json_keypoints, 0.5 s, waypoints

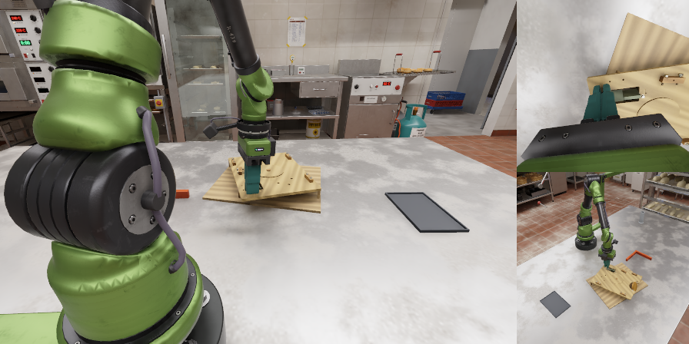R 309 -120 49, -2 5 -100, 97 24 0, 5. Camera -174 -122 314, 90 -2 -43, -3 -100 -1
{"arm": {"points": [310.8, -125.9, 168.5, 296.8, -122.6, 48.7, 321.0, -116.7, 48.6]}}

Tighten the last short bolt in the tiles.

{"arm": {"points": [310.3, -126.2, 168.5, 291.1, -124.2, 48.7, 326.2, -116.0, 48.7]}}
